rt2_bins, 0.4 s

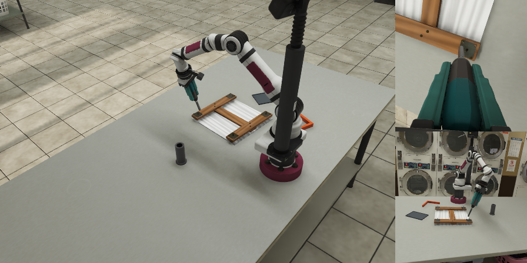R 478 1 159, 3 -33 -94, -8 94 -33, 27. Camera -442 906 975, 55 -55 -62, -73 -68 -5

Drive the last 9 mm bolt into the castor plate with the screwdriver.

0 149 120 129 180 133 138 255
